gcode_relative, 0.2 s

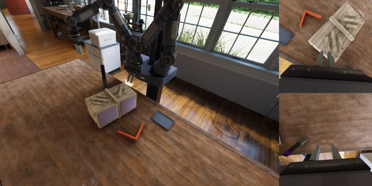R 452 -400 291, 0 0 -100, 0 -100 0, 36. L 385 105 217, 45 4 -89, 44 -88 18, 13. Base. Camera 900 605 725, -59 -47 -65, -65 76 5

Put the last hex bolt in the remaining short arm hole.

T1 G91 G1 X-0.1 Y-0.3 Z-0.1
T2 G91 G1 X-6.6 Y32.6 Z1.0 A-7.8 B-2.5 C11.2 S13.2
